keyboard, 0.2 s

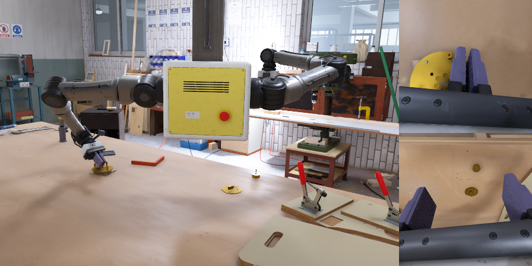R 336 177 1722, -4 100 -8, 90 0 -43, 93. L -449 494 1547, 63 62 -47, -59 -1 -81, 5. Base. Camera 557, 0 22 98, 100 -1 0

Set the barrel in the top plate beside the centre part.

L> d2 w2 q5 z2
